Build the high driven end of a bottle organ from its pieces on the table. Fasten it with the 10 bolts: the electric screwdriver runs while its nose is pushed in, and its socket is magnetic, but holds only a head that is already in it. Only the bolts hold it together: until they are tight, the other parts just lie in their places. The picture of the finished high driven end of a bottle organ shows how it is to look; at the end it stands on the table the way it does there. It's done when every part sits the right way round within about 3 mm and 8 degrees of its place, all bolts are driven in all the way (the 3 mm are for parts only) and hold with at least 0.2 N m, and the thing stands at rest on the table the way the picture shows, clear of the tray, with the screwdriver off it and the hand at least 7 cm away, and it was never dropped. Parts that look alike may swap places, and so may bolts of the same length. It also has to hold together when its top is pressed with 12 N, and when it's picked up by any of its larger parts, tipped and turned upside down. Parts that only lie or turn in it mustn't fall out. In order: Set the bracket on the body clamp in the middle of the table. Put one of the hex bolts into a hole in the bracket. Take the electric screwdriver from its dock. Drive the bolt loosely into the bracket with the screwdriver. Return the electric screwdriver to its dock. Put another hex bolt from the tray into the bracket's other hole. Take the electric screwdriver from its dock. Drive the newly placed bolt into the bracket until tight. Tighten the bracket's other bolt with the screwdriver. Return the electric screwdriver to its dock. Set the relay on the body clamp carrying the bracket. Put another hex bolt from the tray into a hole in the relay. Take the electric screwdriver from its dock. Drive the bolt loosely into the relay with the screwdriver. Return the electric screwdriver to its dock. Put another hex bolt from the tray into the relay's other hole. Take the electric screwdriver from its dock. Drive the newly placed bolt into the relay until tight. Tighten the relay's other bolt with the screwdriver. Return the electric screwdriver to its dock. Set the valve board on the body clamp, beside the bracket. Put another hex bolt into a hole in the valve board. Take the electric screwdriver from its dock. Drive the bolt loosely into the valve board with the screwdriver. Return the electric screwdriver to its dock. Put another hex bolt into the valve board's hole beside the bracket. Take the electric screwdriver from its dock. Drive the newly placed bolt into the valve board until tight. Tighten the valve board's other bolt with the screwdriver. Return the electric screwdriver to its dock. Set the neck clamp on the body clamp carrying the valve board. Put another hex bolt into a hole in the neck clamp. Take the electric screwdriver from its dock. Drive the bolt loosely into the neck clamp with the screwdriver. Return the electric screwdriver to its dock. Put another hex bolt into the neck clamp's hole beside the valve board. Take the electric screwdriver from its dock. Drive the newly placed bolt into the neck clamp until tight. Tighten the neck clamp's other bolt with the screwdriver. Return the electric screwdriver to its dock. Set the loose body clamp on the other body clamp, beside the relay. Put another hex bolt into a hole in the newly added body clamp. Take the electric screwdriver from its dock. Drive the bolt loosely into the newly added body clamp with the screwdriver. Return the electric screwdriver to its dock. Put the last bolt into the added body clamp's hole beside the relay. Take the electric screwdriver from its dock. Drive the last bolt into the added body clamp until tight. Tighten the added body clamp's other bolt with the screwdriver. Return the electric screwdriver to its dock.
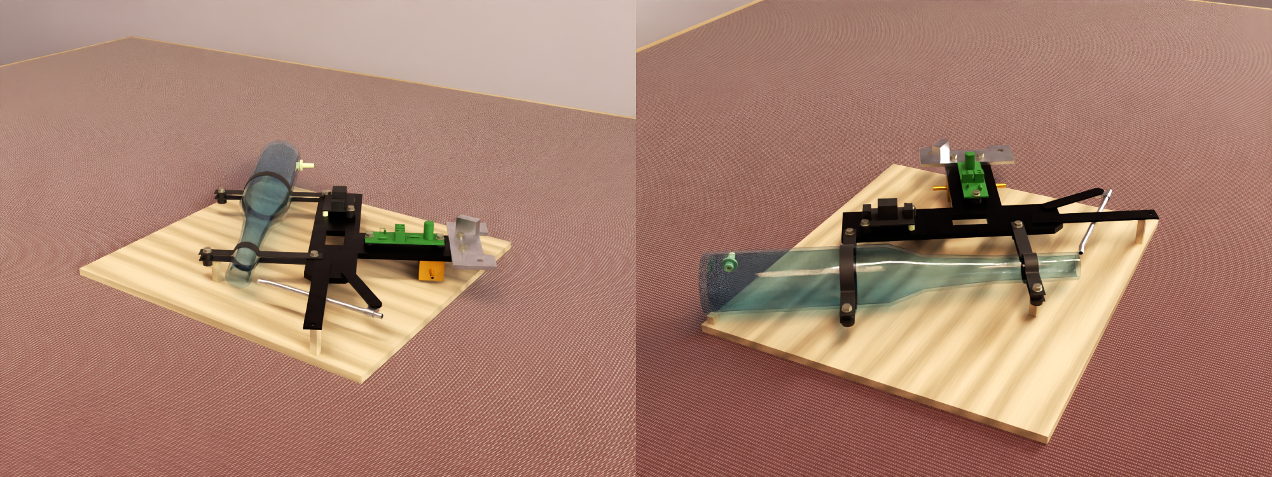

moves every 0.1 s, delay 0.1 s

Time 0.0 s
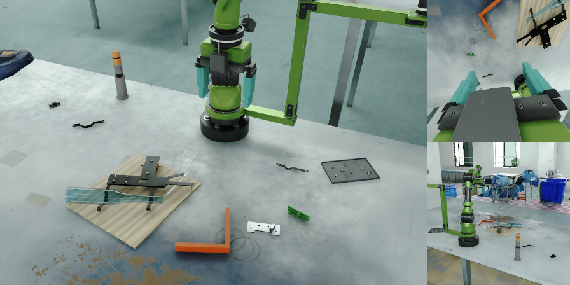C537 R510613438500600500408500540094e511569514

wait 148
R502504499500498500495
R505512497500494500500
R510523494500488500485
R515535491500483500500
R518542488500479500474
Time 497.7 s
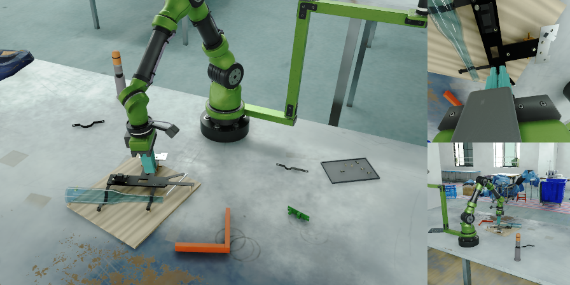C537 R459681457507600502512497599006e487575509

R490497504503529507500e505498500
R491497504504528507500
R491497504504528506500
R491496504504529506500
R491496504505530505500
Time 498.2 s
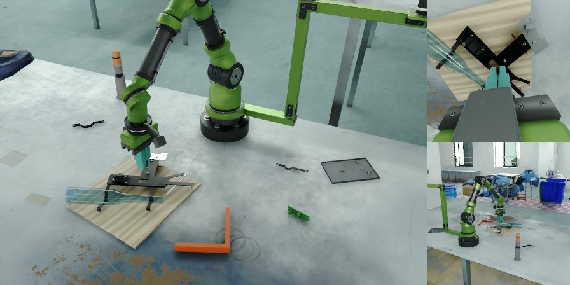C537 R454679460496600507562497579006e490574508

R490496504506530504500
R490495504507531503500
R490494504507532503500
R490494503507532503500
R490494503507530501500e490509489
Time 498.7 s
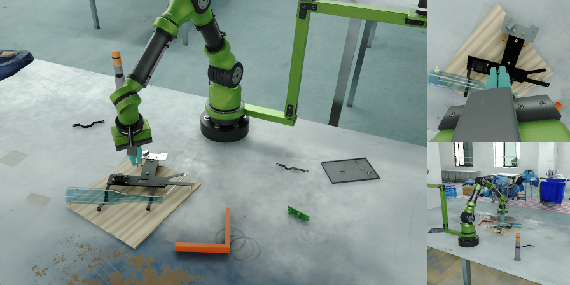C537 R448677462496598521595497532006e490577502

R491494502506527500500
R492494502505523500500
R494495501504519500500
R495496501503516500500
R496497500503513499500
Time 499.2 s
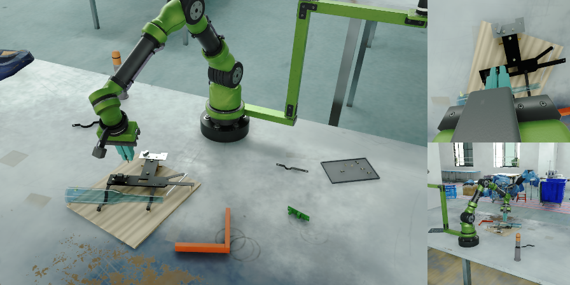C537 R444673463507595530599497485006e485581496

R497498500502510499500
R497498500501507500500
R498498500501504500500
hold
hold
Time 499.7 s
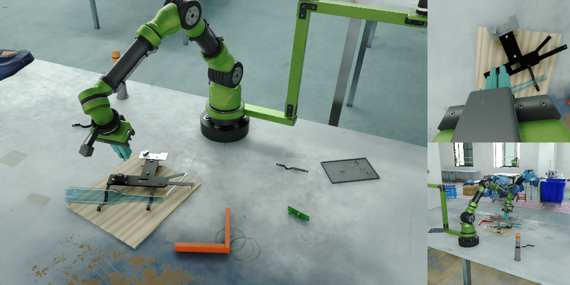C537 R442672463513594532595497468006e483583495

R500501500500500500500
hold
hold
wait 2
R501505500e496501502
R501513500
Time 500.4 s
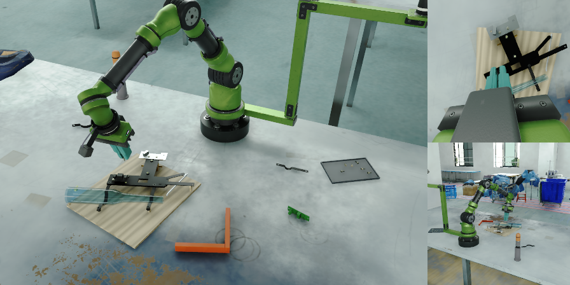C537 R442672463514594532595497467006e483584494

R500519500
R500522500
R500519500
R500513501
R500507501
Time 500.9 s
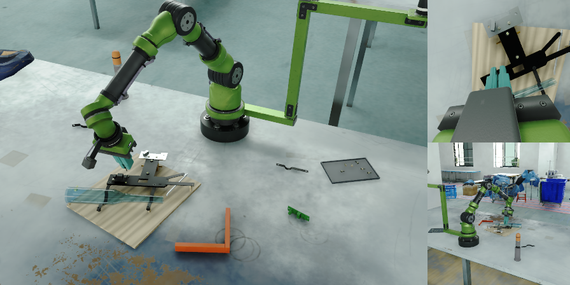C537 R442681463514594532595497468006e480586492

hold
hold
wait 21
R500504499
R500508499
R500507499
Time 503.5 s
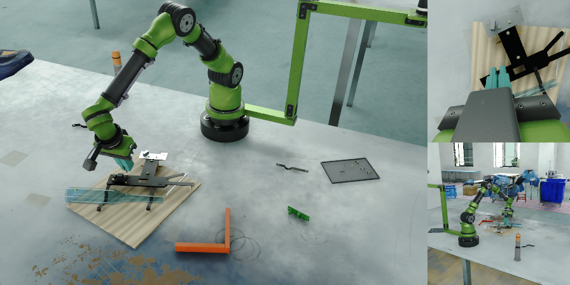C537 R442684463514594532595497467006e480587492

R500503500
hold
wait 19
R500501500
hold
R500502500
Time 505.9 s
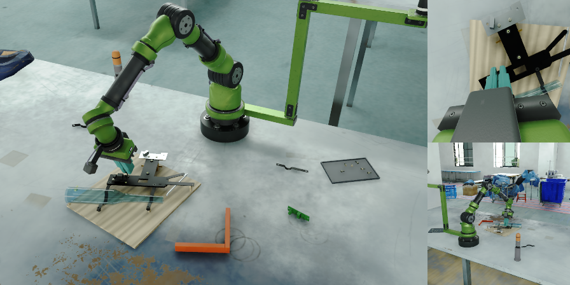C537 R442686463514594532595497468006e479588491

R500502500
R500502500
R500502500
R500502500
R500502500
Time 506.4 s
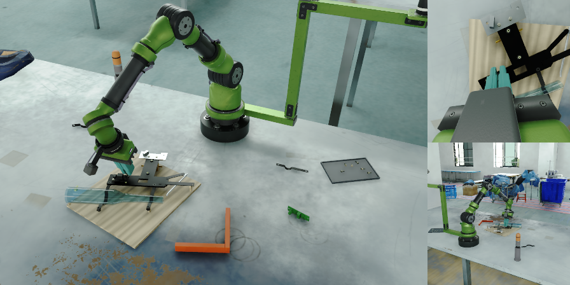C537 R442687463514594532595497467006e479588491

R500502500
hold
R500501500
R500502500
hold
hold
R500501500
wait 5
Re519504482
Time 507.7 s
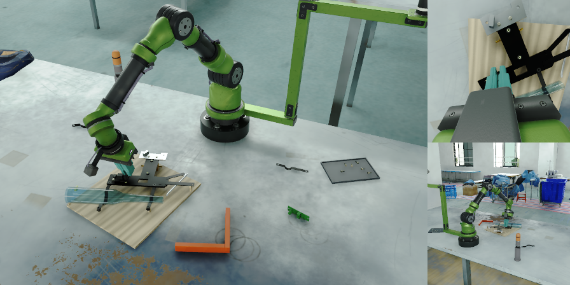C537 R442687463514594532595497467006e479589490

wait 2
R500501500
R501502500
hold
R500502500
hold
R499502500
R499502499
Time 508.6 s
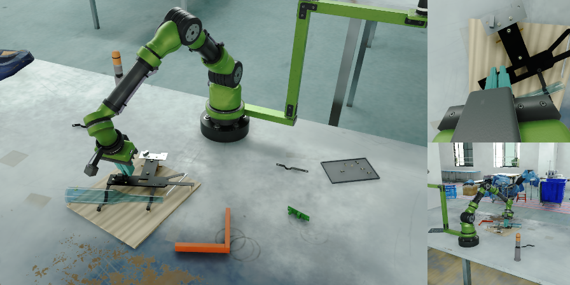C537 R442687463514594532595497468006e484590486

hold
R500502499
R500502498
R501502498
R501502499
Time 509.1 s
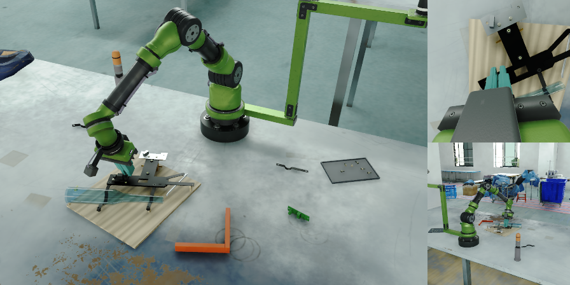C537 R442687463514593533594498467006e484590486

hold
hold
R501502500
hold
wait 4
Re513505487
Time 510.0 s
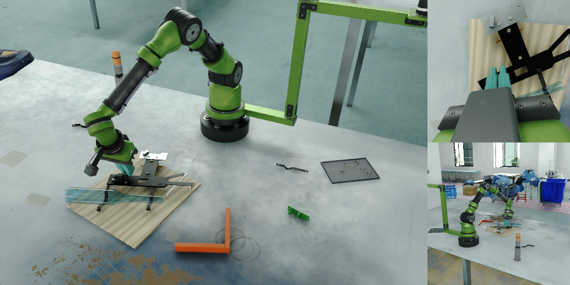C537 R442687463513594532595498468006e484590486

hold
R500502499500500500514
R500501500500500500503
hold
R500500500
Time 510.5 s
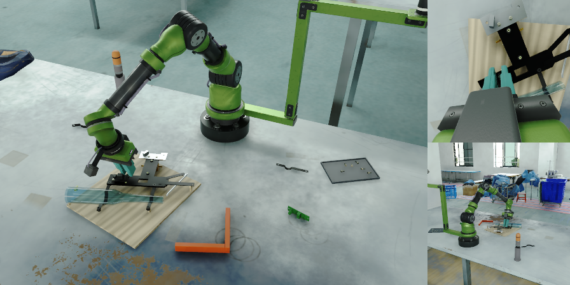C537 R442688463513594532595498467019e488591483

hold
hold
R500499500500500500503
hold
R500500500
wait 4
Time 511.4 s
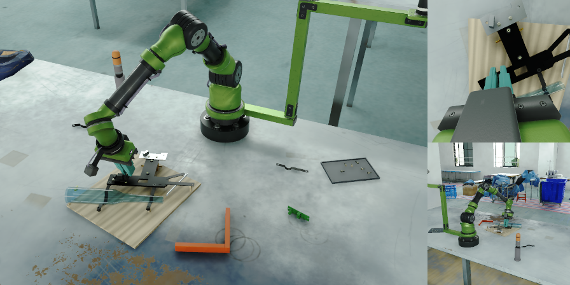C537 R443688463513594532595498467008e488591483

hold
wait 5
Re506502495
hold
hold
hold
